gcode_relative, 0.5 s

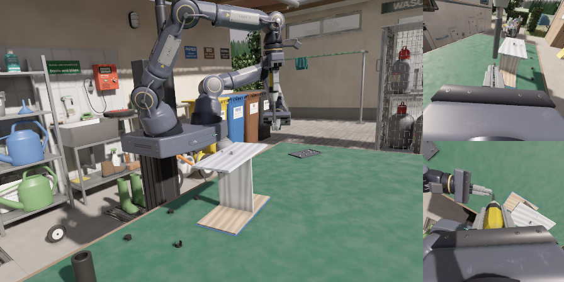R 473 60 382, 0 0 -100, 64 -77 0, 33. L 465 80 227, 34 -92 -19, -94 -35 0, 2. Base. Camera 929 -908 436, -61 76 -23, 79 61 -7

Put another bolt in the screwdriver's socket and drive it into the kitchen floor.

T1 G91 G1 X-1.5 Y3.5 Z-1.7 A0.0 B0.0 C0.0 S0.0
T2 G91 G1 X0.1 Y-0.4 Z1.0 A-0.2 B0.3 C0.0 S0.0
